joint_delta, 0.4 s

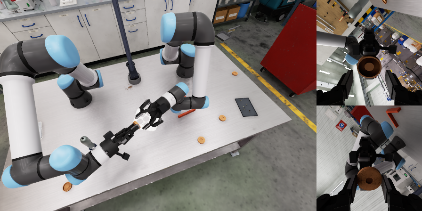R joints -3 33 84 27 28 -45, 546 -102 238, -42 91 -1, -63 -30 -71, 42. L joints 17 38 117 245 42 45, 530 -49 245, 42 -91 0, 64 30 -71, 55. Camera 871 -69 829, -56 16 -81, 33 94 -4

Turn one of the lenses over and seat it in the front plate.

R500499501501500501488 L510506486492511500475
